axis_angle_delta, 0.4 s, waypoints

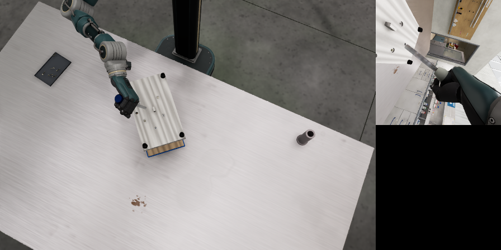R 672 122 302, 91 1 -41, 3 100 8, 0, tips 35 64 102, 20 38 68, 6 36 67, -10 33 63, -22 31 60. Base. Camera 885 477 1310, -28 -13 -95, -44 90 1

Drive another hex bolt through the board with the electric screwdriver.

position: -1.4 -6.2 -6.6; rotation: 0.44 0.76 -0.48 37.9; thumb: -0.1 0.1 -0.1; index: 0.0 0.7 -1.1; middle: 0.0 0.7 -0.8; ring: -0.1 0.9 -0.9; little: 0.0 1.1 -1.2
base: 0.0 0.0 0.0
